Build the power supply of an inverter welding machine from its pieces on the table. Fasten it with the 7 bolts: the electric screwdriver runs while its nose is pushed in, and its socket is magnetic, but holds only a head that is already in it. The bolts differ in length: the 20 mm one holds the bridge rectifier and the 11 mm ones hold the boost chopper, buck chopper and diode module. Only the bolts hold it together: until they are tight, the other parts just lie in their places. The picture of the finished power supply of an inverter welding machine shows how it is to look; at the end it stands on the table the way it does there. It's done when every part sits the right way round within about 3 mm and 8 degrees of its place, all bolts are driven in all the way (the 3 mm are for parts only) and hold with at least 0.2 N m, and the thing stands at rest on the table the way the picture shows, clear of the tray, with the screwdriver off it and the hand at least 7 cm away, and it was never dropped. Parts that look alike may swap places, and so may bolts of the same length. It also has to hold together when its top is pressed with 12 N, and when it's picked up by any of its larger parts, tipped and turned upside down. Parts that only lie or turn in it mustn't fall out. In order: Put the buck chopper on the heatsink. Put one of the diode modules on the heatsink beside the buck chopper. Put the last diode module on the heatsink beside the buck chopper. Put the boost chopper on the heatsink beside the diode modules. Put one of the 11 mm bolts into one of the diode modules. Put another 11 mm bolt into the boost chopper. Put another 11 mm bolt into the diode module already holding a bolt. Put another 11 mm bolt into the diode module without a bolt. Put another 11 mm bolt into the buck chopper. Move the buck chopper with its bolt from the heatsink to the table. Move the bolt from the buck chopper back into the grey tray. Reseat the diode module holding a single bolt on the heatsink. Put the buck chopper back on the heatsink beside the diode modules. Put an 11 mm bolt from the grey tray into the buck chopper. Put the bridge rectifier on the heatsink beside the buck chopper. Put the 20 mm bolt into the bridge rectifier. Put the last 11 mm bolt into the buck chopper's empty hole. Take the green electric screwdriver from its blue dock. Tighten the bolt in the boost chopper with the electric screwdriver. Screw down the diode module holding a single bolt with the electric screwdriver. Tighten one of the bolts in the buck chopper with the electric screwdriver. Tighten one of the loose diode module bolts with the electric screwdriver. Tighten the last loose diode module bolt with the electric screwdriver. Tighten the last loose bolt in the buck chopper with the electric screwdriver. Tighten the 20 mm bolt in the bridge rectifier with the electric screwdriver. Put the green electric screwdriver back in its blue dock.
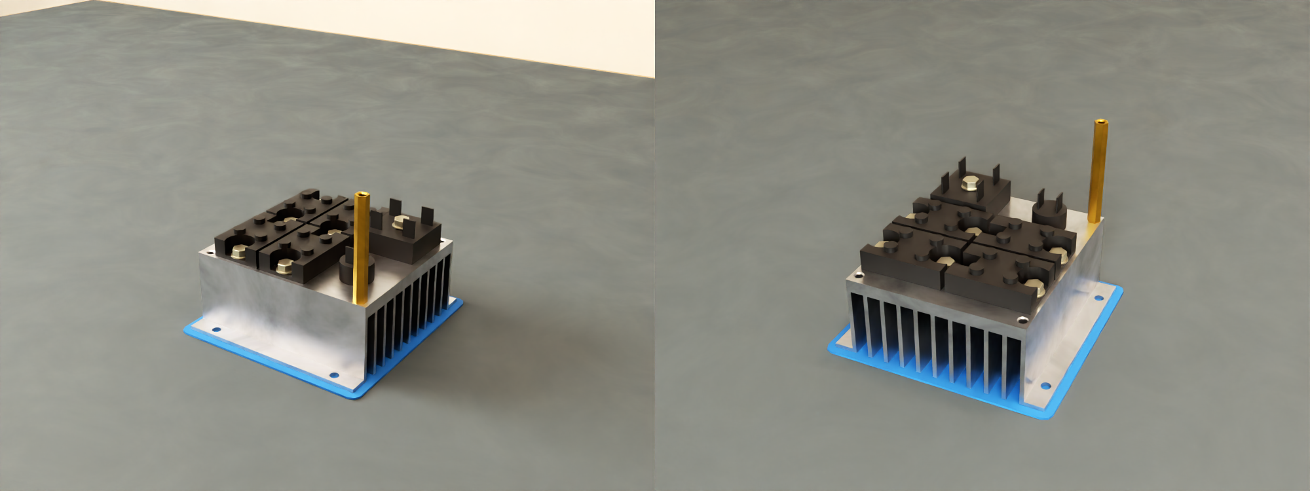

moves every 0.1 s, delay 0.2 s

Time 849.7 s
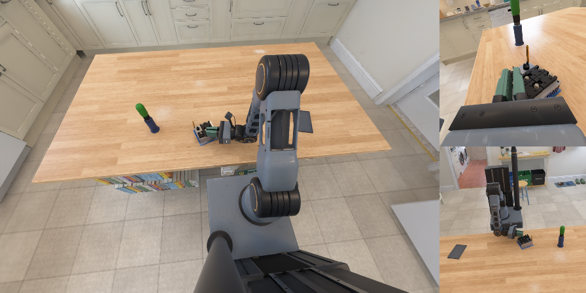C562 R482646349401509512512500599007e533558327

hold
hold
hold
R500501500
hold
R500501500
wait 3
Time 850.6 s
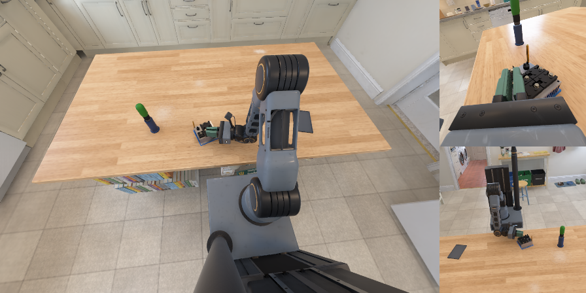C562 R482647349401509512512500599007e532559327

hold
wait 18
R500500499500500500523
hold
R500500500
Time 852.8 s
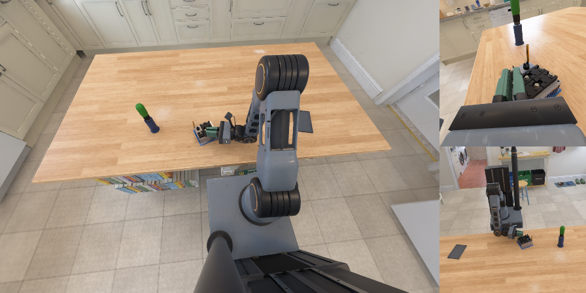C562 R482647349401509512512500599007e532559328

hold
hold
hold
hold
